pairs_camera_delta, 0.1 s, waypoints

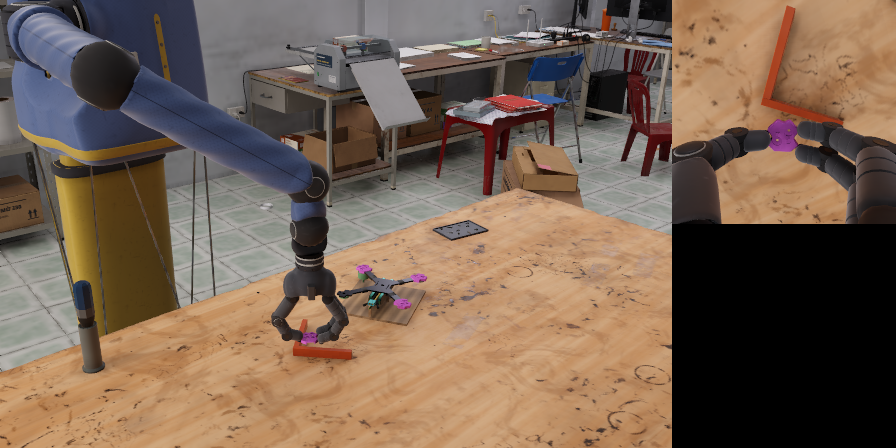R -56 250 1583, -1 92 39, 99 -4 10, 29, tips 0 -27 159, 15 24 160, -15 25 159. Base. Camera 893, 0 -93 -38

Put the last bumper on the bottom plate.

position x=+6 y=-18 z=+9 rotation rx=+0.0 ry=-7.6 rz=-3.1 grip=-15 thumb thumb_x=+0 thumb_y=+3 thumb_z=-1 index index_x=+0 index_y=-2 index_z=-1 middle middle_x=+0 middle_y=-2 middle_z=-1 | base forward=+0 left=+0 turn_left=+0.0
